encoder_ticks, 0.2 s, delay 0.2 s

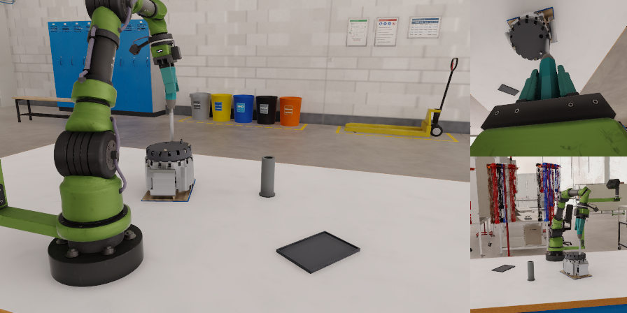R joints -16 24 -2 67 -46 109 53, 457 77 297, 5 -20 -98, 96 29 -1, 36. Camera -504 -452 383, 91 31 -26, 33 -94 1
1864,2325,2030,2806,1524,3286,2650,36

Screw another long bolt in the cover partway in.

1864,2327,2030,2805,1523,3289,2647,0
